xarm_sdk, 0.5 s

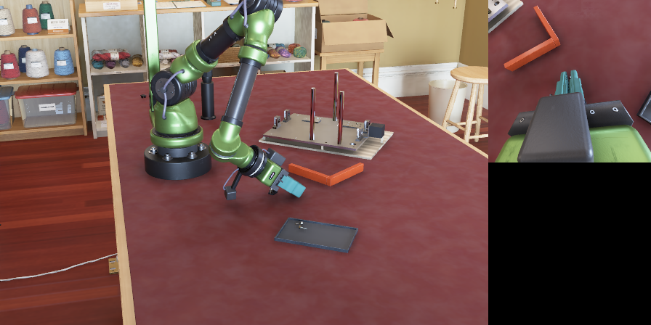R 240 -241 18, 78 15 -61, 19 -98 0, 7. Camera -162 -1522 617, 20 91 -37, 98 -22 -1
arm.set_servo_cartesian([239.5, -240.9, 18.4, 180.0, -52.4, 10.9])
arm.set_gripper_position(61)

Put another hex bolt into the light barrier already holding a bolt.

arm.set_servo_cartesian([239.7, -241.3, 17.5, 180.4, -52.1, 10.5])
arm.set_gripper_position(56)
